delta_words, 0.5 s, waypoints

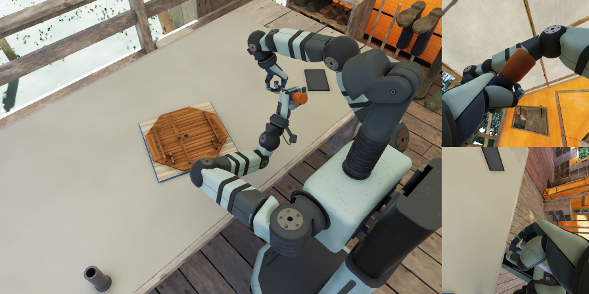R 164 796 870, -17 93 -34, 98 20 8, 0, tips 14 33 91, 16 44 92, 6 37 59, -8 35 52. L 249 699 771, 88 -25 41, 42 80 -43, 0, tips 30 -53 86, 17 -31 58, 5 -30 57, -8 -28 51. Base. Camera 994, -3 79 62, 100 4 0

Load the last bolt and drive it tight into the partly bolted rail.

R tipaway 1 ccw 5 tipright 8t500502500i500499499m500500499r500500500 L away 1 tipaway 0 open 1t499498499i501492490m499490491r499490494 B500500500
